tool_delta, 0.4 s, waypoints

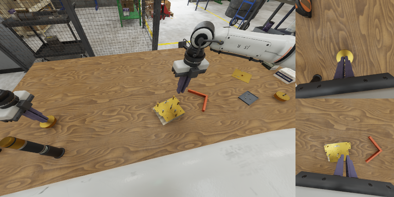R 169 396 341, 0 100 0, 98 0 20, 9. L -558 505 228, 0 100 0, -11 0 99, 3. Base. Head -12 54. Camera 563, 0 81 59, 100 0 0

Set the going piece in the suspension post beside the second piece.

R500500500500500500501 L501498438500500500497 B500500500
